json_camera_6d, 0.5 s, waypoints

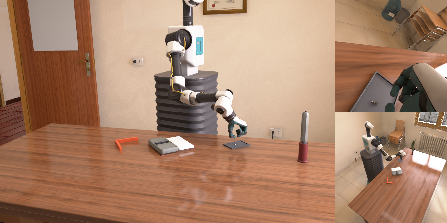R 361 142 1852, 3 97 25, 88 -15 46, 4, tips 17 33 106, 18 61 108, 7 44 74, -10 40 66, -21 39 60. Base. Camera 653, -4 -97 -25
{"arm": {"position": [0.361, 0.142, 1.852], "rotation": [-0.483, -0.206, 0.851, 0.875, -0.150, 0.460], "gripper": 0.004, "thumb": [0.017, 0.033, 0.106], "index": [0.018, 0.061, 0.108], "middle": [0.007, 0.044, 0.074], "ring": [-0.010, 0.040, 0.066], "little": [-0.021, 0.039, 0.060]}, "base": [0.000, 0.000, 0.000]}

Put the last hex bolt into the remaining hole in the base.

{"arm": {"position": [0.357, 0.182, 1.871], "rotation": [-0.522, -0.194, 0.830, 0.852, -0.157, 0.499], "gripper": 0.004, "thumb": [0.017, 0.033, 0.106], "index": [0.019, 0.060, 0.108], "middle": [0.007, 0.044, 0.074], "ring": [-0.010, 0.040, 0.066], "little": [-0.021, 0.039, 0.060]}, "base": [0.000, 0.000, 0.000]}
